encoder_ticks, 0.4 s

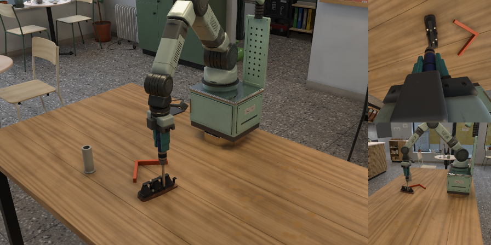R joints -13 39 2 101 -2 40 26, 480 100 197, 0 0 -100, -17 -99 0, 31. Camera 1294 986 883, -65 -62 -45, -69 73 -1
1895,2490,2073,3193,2026,2508,2344,31

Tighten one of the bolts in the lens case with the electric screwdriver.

1894,2491,2072,3195,2025,2504,2345,0
